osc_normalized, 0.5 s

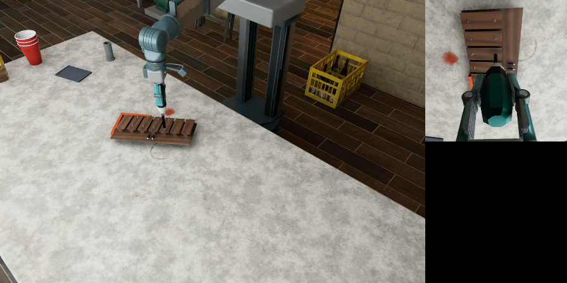R 849 258 182, 1 1 -100, 80 60 2, 33. Base. Camera 1465 1122 936, -52 -51 -68, -70 72 0

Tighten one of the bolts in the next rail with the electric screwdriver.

[0.000, 0.000, 0.000, 0.000, 0.000, 0.000, 0.69, 0.000, 0.000, 0.000]
